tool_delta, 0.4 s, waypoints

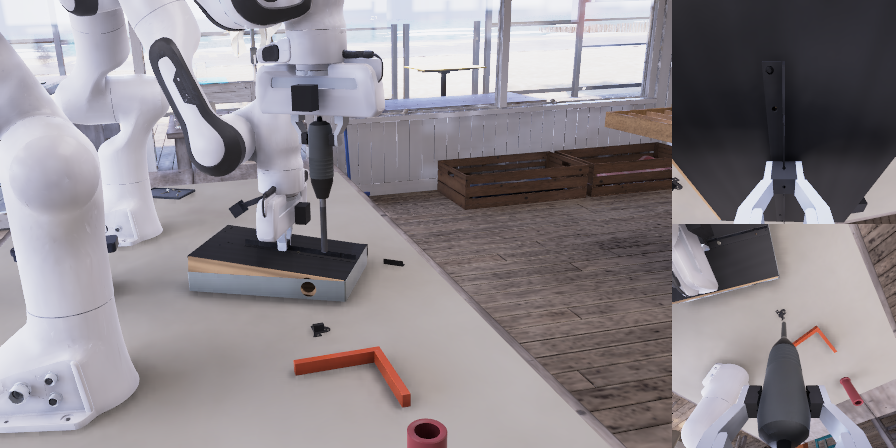R -30 163 934, 0 100 0, 89 0 -45, 38. L -117 412 1159, -1 100 -1, 24 1 97, 0. Camera 486, -1 31 95, 100 4 0

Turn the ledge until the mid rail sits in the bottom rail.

R500500499500500500462 L501499498497499500500
